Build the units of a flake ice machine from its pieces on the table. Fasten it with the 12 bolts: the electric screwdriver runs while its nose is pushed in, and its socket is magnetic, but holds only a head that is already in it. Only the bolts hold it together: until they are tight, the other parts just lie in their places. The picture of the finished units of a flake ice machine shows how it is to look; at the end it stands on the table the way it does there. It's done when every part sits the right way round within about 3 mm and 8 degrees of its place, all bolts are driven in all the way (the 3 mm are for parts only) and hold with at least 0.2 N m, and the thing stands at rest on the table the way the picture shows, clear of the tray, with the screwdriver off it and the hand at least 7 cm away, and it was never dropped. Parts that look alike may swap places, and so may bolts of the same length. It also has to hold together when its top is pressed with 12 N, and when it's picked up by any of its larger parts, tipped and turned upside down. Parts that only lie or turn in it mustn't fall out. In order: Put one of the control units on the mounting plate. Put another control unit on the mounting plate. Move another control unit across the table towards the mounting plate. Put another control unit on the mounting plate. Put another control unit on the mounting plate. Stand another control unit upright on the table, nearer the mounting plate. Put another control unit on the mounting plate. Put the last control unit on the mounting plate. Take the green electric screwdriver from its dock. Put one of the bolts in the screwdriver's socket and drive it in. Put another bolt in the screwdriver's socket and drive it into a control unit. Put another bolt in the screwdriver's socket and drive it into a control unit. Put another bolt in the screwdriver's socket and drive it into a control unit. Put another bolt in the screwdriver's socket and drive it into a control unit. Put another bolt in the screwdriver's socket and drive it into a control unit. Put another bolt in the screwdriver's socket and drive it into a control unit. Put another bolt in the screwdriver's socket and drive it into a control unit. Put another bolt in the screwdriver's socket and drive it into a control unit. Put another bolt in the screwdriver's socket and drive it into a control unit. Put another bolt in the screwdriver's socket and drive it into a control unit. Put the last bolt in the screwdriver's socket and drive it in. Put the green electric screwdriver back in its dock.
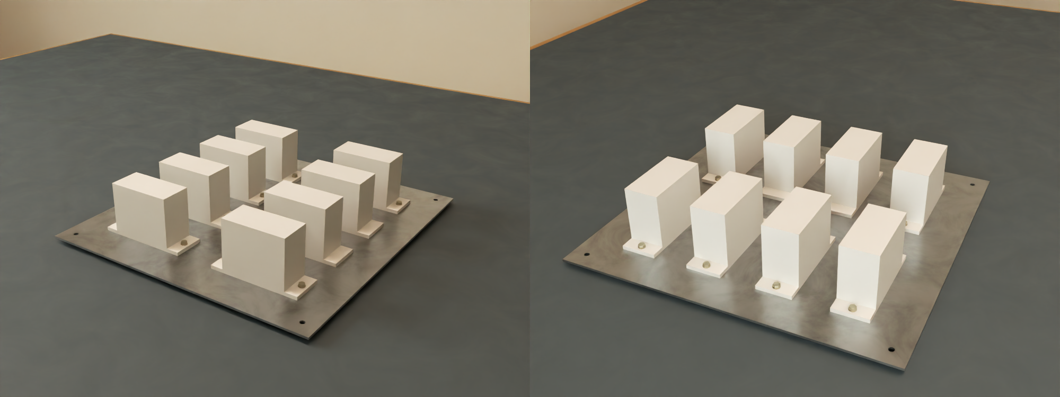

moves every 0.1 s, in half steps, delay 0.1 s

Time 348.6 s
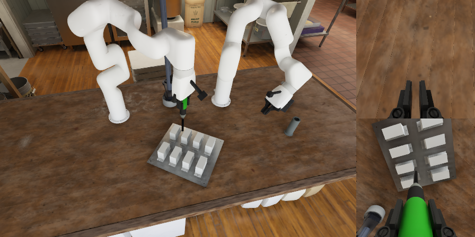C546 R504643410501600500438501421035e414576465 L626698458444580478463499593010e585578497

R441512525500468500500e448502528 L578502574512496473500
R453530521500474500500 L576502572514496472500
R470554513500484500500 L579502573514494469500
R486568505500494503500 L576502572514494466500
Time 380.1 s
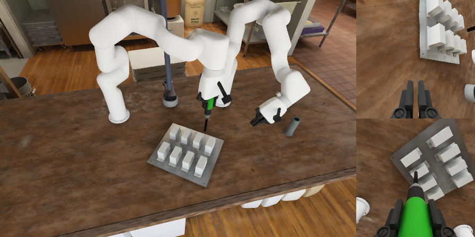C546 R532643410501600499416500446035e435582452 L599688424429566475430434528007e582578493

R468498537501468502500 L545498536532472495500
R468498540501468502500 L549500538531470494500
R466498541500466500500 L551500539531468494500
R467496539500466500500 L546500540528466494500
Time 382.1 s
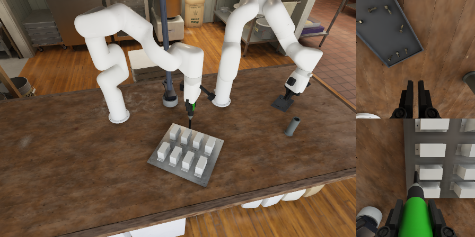C546 R516664429501600500458500409035e419577465 L665692481485598489537495407007e583577501

L558532551513444490500
L550530545511452491500
L536532530508464494500
L522530518505480496500
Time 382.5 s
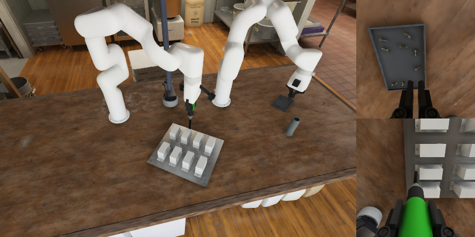C546 R516664429501600500458500409035e419577465 L677698491495600494570500429007e591579500

L511522507503490498500e518506507
hold
hold
hold
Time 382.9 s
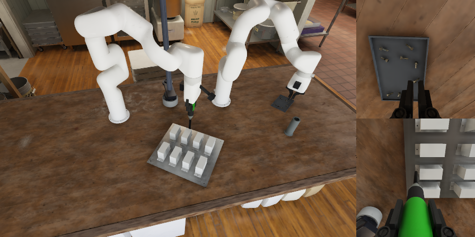C546 R516664429501600500458500409035e419577465 L679702493496600496575500434007e596580501

hold
hold
L500500500
hold
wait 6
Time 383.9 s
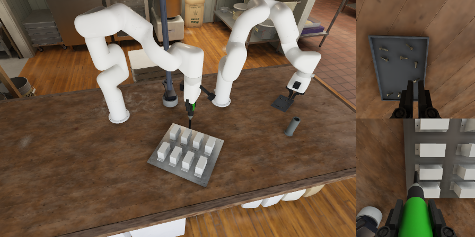C546 R516664429501600500458500409035e419577465 L679702493496600496575500434007e595580501

hold
hold
hold
hold
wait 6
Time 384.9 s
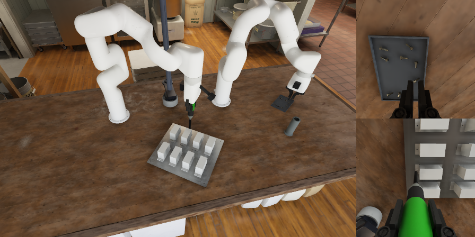C546 R516664429501600500458500409035e419577465 L679702493496600496575500434007e595580501

hold
hold
hold
hold
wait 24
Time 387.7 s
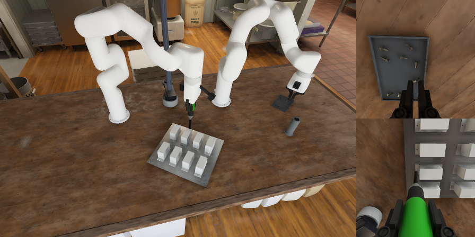C546 R516664429501600500458500409035e419577465 L679702493496600496575500434007e595580501

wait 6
R500502497 L500504500
R500506497 L500512500500502500500
R499510496 L500522500500504500500
R499510496 L500528500500506500500
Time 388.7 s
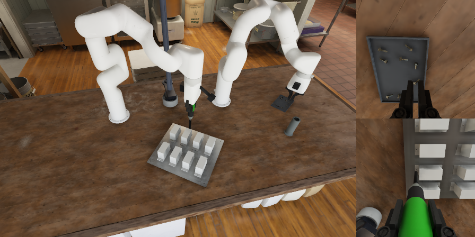C546 R516665429501600500458500409035e419577464 L679704493496600496574500433007e596580501

R498510497 L500532500
R500510500 L500532500
R501506502 L500526500
R501506502 L500518500
